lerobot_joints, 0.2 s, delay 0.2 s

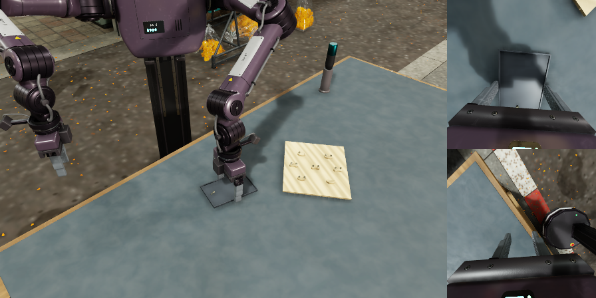R joints 114 54 -124 94 -75 13 38, 504 -332 155, 0 0 -100, -100 0 0, 44. L joints 93 15 -124 72 -58 12 74, 549 108 13, 0 0 -100, 97 24 0, 96. Torso joints 695. Base. Camera 1271 -79 772, -75 18 -64, 24 97 -1
{"right_j1.pos": 114.5, "right_j2.pos": 54.0, "right_j3.pos": -123.6, "right_j4.pos": 94.1, "right_j5.pos": -75.3, "right_j6.pos": 13.0, "right_j7.pos": 37.8, "right_grip.pos": 40, "left_j1.pos": 92.8, "left_j2.pos": 14.8, "left_j3.pos": -124.4, "left_j4.pos": 72.0, "left_j5.pos": -58.1, "left_j6.pos": 12.4, "left_j7.pos": 74.1, "left_grip.pos": 87, "t1.pos": 695.3, "forward.pos": 0.0, "left.pos": 0.0, "turn_left.pos": 0.0}

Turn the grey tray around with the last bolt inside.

{"right_j1.pos": 114.4, "right_j2.pos": 54.0, "right_j3.pos": -123.6, "right_j4.pos": 94.1, "right_j5.pos": -75.2, "right_j6.pos": 13.0, "right_j7.pos": 37.8, "right_grip.pos": 40, "left_j1.pos": 92.7, "left_j2.pos": 14.8, "left_j3.pos": -124.5, "left_j4.pos": 71.9, "left_j5.pos": -58.1, "left_j6.pos": 12.4, "left_j7.pos": 74.1, "left_grip.pos": 100, "t1.pos": 695.5, "forward.pos": 0.0, "left.pos": 0.0, "turn_left.pos": 0.0}
